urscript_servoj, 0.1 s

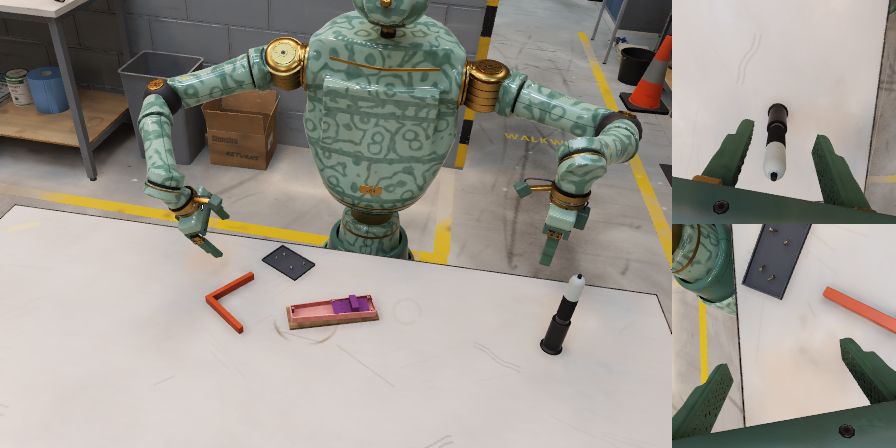R joints 60 70 -67 98 140 -105 -37, 379 -334 865, -34 41 -85, 94 13 -31, 98. L joints 89 68 -70 104 135 -128 -26, 464 384 1016, -1 0 -100, -96 29 1, 54. Torso joints 300. Base. Camera 1409 75 1739, -79 -10 -61, -16 99 5
servoj([1.0532, 1.2138, -1.1665, 1.7159, 2.4488, -1.8401, -0.6385]) # right
rq_move(28) # right
servoj([1.5567, 1.1862, -1.2156, 1.8071, 2.3648, -2.2383, -0.4543]) # left
rq_move(130) # left
set_torso([0.300])
set_base([0.000, 0.000, 0.0000])

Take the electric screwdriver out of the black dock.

servoj([1.5154, 1.2221, -1.1752, 1.6932, 2.3164, -2.2193, -0.6043]) # left
